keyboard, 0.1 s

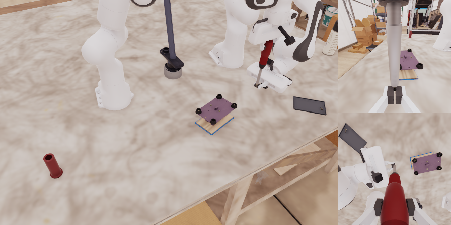R 396 594 996, 0 100 0, -88 0 -48, 37. L 405 806 1003, -76 18 -63, -64 0 77, 3. Camera 1705, 0 70 72, 100 0 0

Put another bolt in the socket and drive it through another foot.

R> x10 L> x2
